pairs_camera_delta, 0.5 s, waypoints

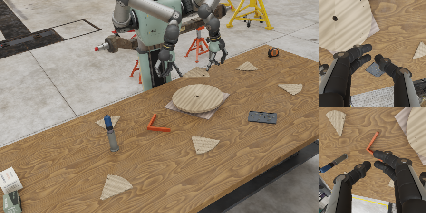R 14 -170 1694, -21 88 43, 91 2 41, 5, tips 0 -13 145, 23 10 147, 0 10 146, -23 103 129. L 344 -253 1794, 27 77 58, 89 -44 16, 6, tips 0 13 145, 23 -11 147, 0 -11 147, -23 -97 134. Base. Camera 1801, -11 -84 -53

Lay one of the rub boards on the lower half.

R: position x=+4 y=-1 z=+1 rotation rx=+0.3 ry=-0.2 rz=-1.2 grip=+1 thumb thumb_x=+0 thumb_y=+0 thumb_z=+0 index index_x=+0 index_y=+1 index_z=+0 middle middle_x=+0 middle_y=+1 middle_z=+0 ring ring_x=+0 ring_y=+13 ring_z=-17 | L: position x=-6 y=+1 z=-3 rotation rx=-0.3 ry=+0.4 rz=+1.1 grip=+1 thumb thumb_x=+0 thumb_y=+0 thumb_z=+0 index index_x=+0 index_y=+0 index_z=+0 middle middle_x=+0 middle_y=+0 middle_z=+0 ring ring_x=+0 ring_y=-19 ring_z=-23 | base forward=+0 left=+0 turn_left=+0.0
